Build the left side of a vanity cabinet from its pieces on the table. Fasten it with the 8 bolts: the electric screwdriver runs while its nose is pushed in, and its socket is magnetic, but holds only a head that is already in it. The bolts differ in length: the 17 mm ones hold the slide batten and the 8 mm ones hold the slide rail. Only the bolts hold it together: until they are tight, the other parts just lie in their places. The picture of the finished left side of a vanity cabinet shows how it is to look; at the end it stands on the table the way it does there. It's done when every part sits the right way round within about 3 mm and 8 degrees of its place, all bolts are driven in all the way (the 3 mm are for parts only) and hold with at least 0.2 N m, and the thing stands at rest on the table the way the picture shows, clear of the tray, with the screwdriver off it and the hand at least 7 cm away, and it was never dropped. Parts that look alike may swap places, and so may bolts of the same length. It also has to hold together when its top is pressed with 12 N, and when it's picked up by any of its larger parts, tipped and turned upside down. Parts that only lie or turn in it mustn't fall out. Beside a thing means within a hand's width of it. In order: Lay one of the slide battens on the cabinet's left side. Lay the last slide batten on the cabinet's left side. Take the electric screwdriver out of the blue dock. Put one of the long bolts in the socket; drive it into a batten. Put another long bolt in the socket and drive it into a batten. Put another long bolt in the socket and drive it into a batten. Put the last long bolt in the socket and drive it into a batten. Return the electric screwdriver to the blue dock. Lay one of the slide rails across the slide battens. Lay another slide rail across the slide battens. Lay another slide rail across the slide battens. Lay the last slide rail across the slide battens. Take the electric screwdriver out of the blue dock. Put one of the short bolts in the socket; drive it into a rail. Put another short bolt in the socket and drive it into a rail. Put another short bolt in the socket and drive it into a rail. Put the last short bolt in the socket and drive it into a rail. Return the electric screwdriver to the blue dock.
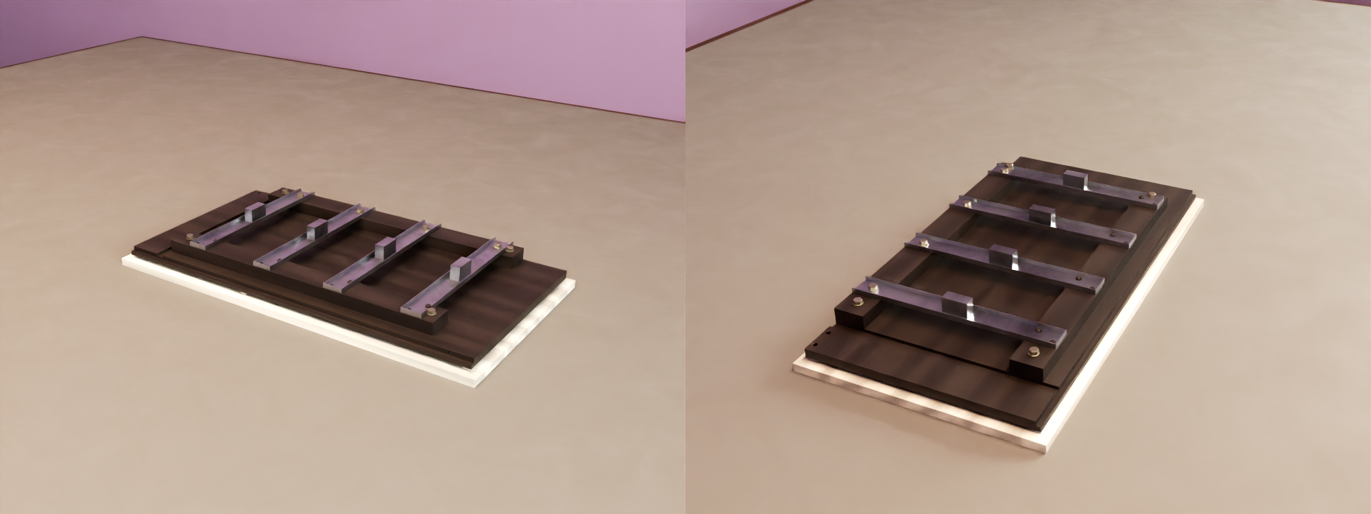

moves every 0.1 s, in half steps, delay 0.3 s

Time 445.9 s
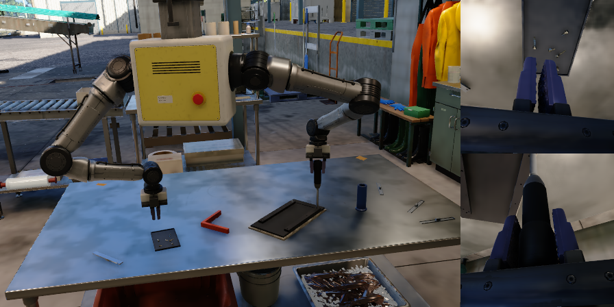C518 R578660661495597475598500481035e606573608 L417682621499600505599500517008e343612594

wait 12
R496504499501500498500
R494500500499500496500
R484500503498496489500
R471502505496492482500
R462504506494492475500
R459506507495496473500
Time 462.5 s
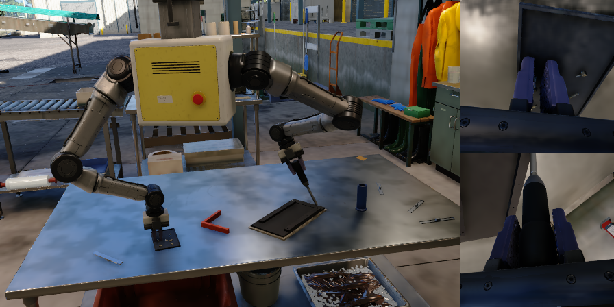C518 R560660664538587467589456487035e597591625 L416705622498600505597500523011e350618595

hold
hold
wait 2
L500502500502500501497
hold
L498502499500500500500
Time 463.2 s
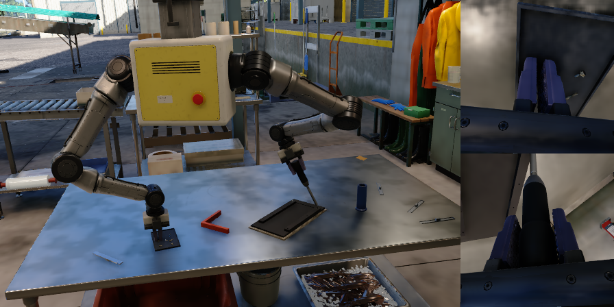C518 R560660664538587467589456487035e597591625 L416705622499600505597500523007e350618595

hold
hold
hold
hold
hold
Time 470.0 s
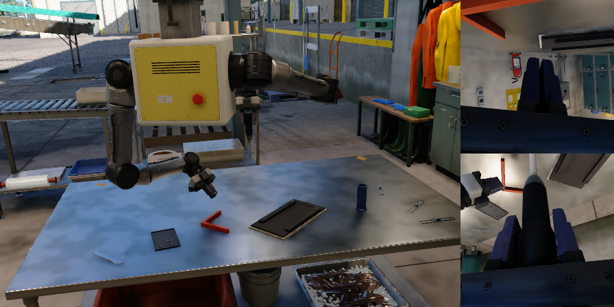C518 R510613692496597475598499480035e583576665 L472682667558564451575480563002e389640632

L561476551470496483500
L559476550470496483500
L559476550467496484500
L556476547469496485500
L553476542473498486500
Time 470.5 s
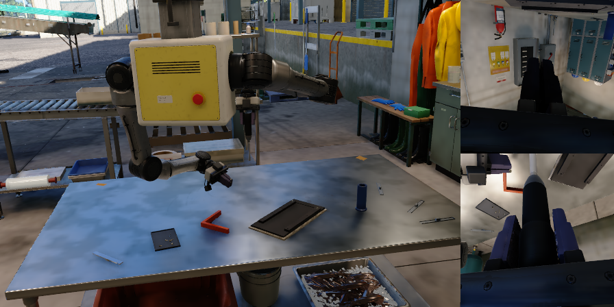C518 R510613692495597475598499480035e583576665 L490675682570537439568488572002e408639647

L548476525478498490500
L540474506487500493500
L528480493494500498500
L516486491e501502496
L508492494
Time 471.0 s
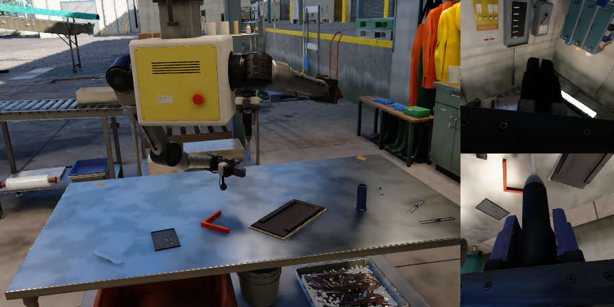C518 R510613692495597475598499480035e583576665 L505668693575509435566499576002e426631663

hold
hold
hold
L500500500
hold
hold
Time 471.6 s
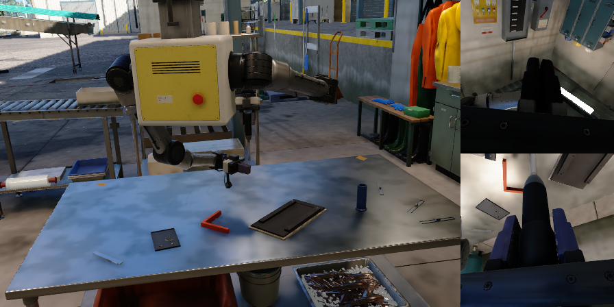C518 R510613692495597475598500480035e583576665 L509665692575507435566501575002e428630662

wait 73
R500500500
R498504499
R495508496
R494510494
R496510494
R497510497 L500498500
R499510497
R500508500 L500500500
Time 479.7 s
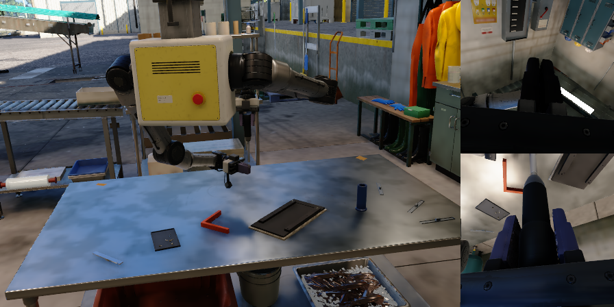C518 R509615691495597475598499480035e583577665 L509665692575507435566501575002e428630662

R500508500
R502510501502500501500 L502498501499500497500
R500510500
R500512500
R500512500
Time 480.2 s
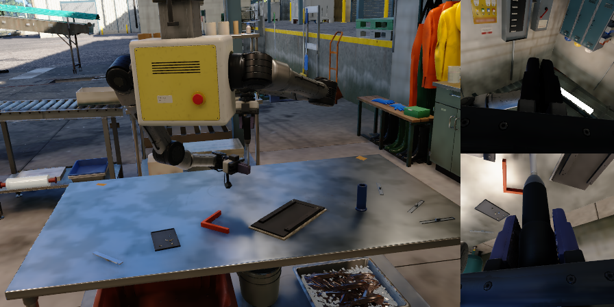C518 R508618691495597475598500480035e583579664 L509665692575507435566501576002e428631662

R502510501
R502510501500500500500
hold
hold
hold
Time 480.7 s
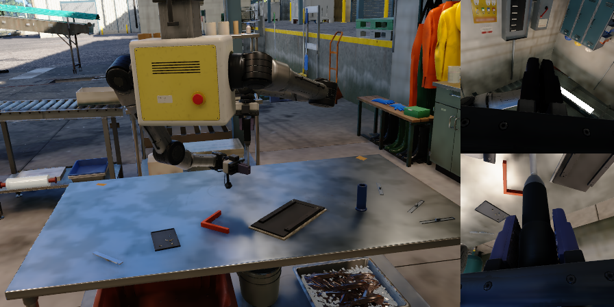C518 R509619691495597475598500480035e583579664 L509665692575507435566501576002e428630662

R500504500
R500502500
R500500500
R501498498
hold
R500502500
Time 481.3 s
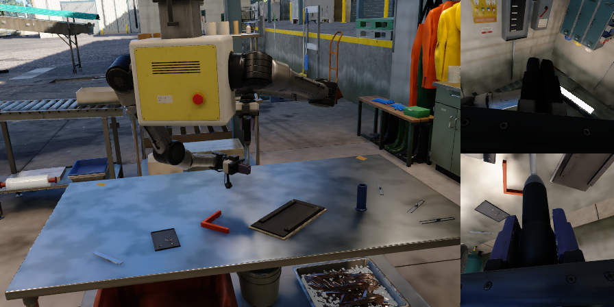C518 R509619691495597475598500480035e583579664 L509665692575506435566501576002e428630662

hold
hold
L500498500500500500500
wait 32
R500500500
R500496500
R502490501
R501486503
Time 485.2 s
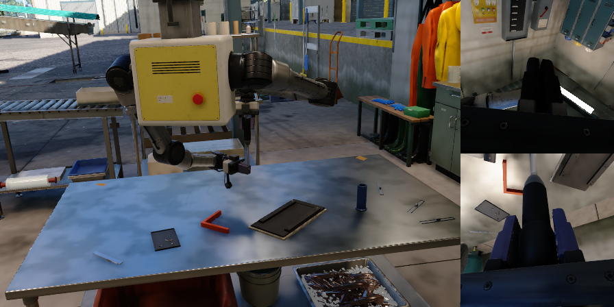C518 R509618691495597475598500480035e583579664 L509665692575507435566501576002e428630662

R502482505e502484505
R504482508
R504486506
R503490503
hold
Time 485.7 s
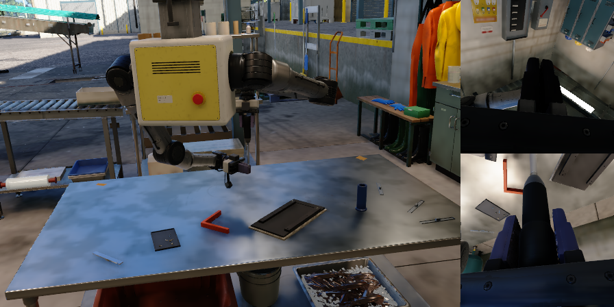C518 R509616691495597475598500480035e583577665 L509665692575506435566500576002e428630662

R501498503
hold
hold
hold
hold
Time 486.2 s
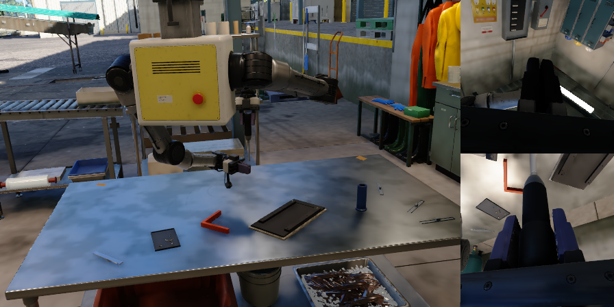C518 R509614692495597475598500480035e583576665 L509665692575506435566500576002e428630662

hold
R500498500
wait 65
L500500500501500503500
L499500502504500506500
L499502502507500509500
L499502504512500513500
L497500503514500515500
L497500503511500512500
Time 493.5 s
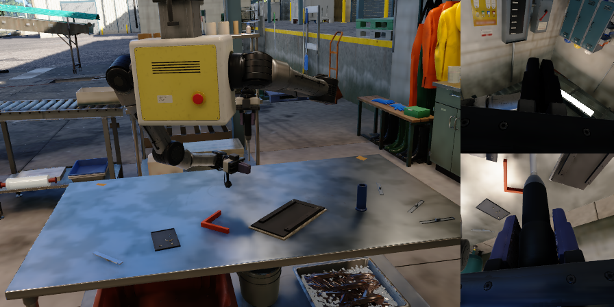C518 R509614692495597475598500480035e583576665 L509665692575510435566501576002e428631662

L499500502507500509500
L500500500
hold
hold
hold
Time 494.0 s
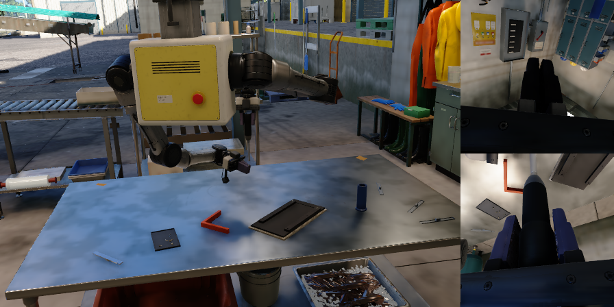C518 R509614692495597475598500480035e583576665 L508665693573524436566501575002e425632661

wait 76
R498502499
R497506497
R498510495
R498512495
R497510497
R497508497
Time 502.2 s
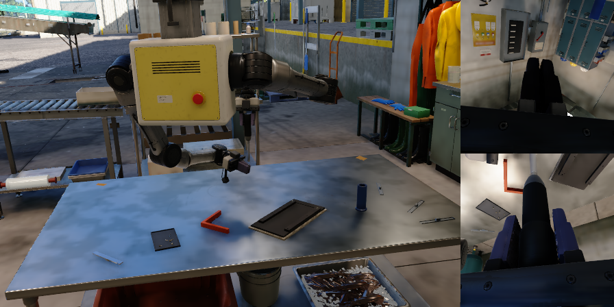C518 R509615692495597475598500480035e583576665 L508665693573524436566501575002e425632661

R498508499
R500508500
R500506500
R500508500
R500508500
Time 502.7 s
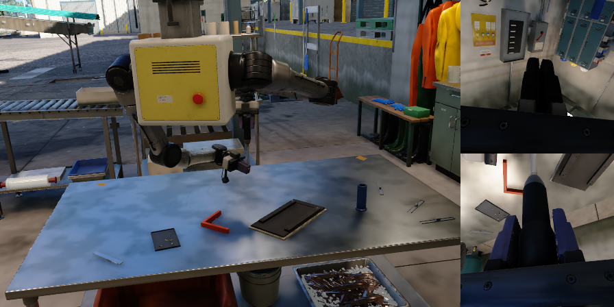C518 R508618691495597475598500480035e583578664 L508665693573524436566501575002e425632661

R500508500 L502494501499500497500
R500508500 L502494501496500494500
R500508500 L502494501493500491500
R500502500
R500498500 L503496499496500494500
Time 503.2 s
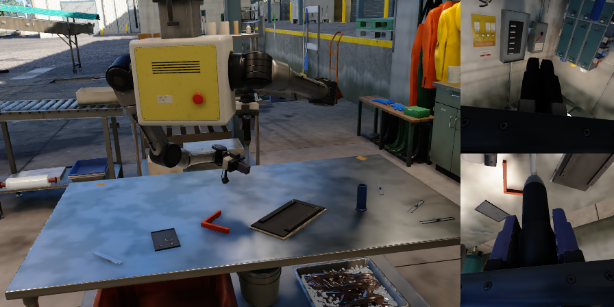C518 R508619691495597475598500480035e583579664 L508665692573524436566501575002e425632661

R500498500 L503496499493500491500
L503498497488500487500
L503498497486500485500
R500504500 L503498499488500485500
R500508500
